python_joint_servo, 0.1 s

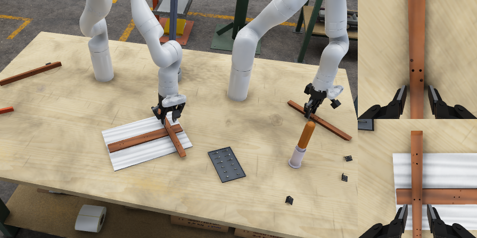R joints 46 42 -11 91 10 49 -27, 360 73 83, -1 -1 -100, 57 -82 0, 36. L joints -85 34 -9 128 15 19 9, 132 654 29, 0 0 -100, 80 -60 0, 40. Camera 1254 307 1014, -69 -15 -71, -21 98 0
right.servo_j([0.807, 0.727, -0.196, 1.594, 0.169, 0.851, -0.465])
right.gripper.move(0.036)
left.servo_j([-1.475, 0.599, -0.159, 2.229, 0.264, 0.334, 0.163])
left.gripper.move(0.040)

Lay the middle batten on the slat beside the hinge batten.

left.servo_j([-1.480, 0.601, -0.163, 2.225, 0.263, 0.339, 0.166])
left.gripper.move(0.000)
